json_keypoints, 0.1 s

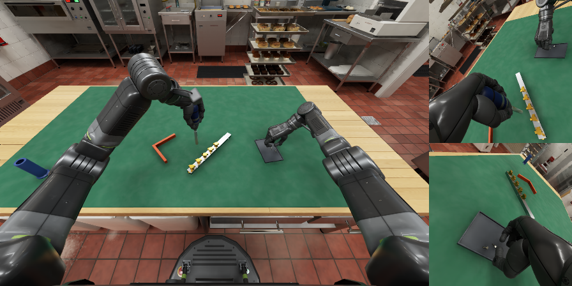R 570 -296 19, -1 3 -100, -13 99 3, 3, tips 18 34 107, 18 60 108, 6 43 74, -10 40 66, -21 39 59. L 494 70 252, -1 -1 -100, -87 50 0, 23, tips 22 -26 124, 24 -64 125, 5 -64 124, -10 -43 56, -22 -42 50. Base. Head 0 46. Camera 107 -1 588, 65 0 -76, 0 -100 0
{"right": {"points": [570.6, -298.8, 138.5, 571.3, -307.0, 18.2, 568.4, -284.2, 18.8], "thumb": [17.8, 33.6, 106.5], "index": [18.3, 60.2, 108.0], "middle": [5.8, 43.1, 74.4], "ring": [-10.1, 39.9, 65.9], "little": [-21.3, 38.8, 59.4]}, "left": {"points": [494.7, 70.9, 371.8, 475.2, 80.4, 251.8, 512.7, 58.9, 251.8], "thumb": [22.1, -25.9, 124.4], "index": [23.9, -64.3, 125.1], "middle": [5.3, -64.1, 124.3], "ring": [-9.7, -43.2, 55.7], "little": [-22.3, -42.1, 50.5]}, "base": [0.0, 0.0, 0.000], "head": [0.000, 0.797]}

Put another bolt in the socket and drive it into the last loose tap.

{"right": {"points": [567.9, -298.5, 132.9, 568.6, -306.6, 12.6, 565.7, -284.0, 13.3], "thumb": [17.0, 33.4, 106.7], "index": [18.6, 60.7, 108.3], "middle": [5.7, 43.2, 74.6], "ring": [-10.2, 39.9, 66.6], "little": [-21.1, 38.9, 59.1]}, "left": {"points": [494.5, 70.9, 372.8, 481.6, 76.5, 252.9, 506.0, 62.6, 252.8], "thumb": [20.4, -59.0, 111.3], "index": [21.5, -49.4, 120.1], "middle": [5.3, -47.2, 116.3], "ring": [-9.8, -43.3, 55.6], "little": [-22.1, -42.1, 50.4]}}
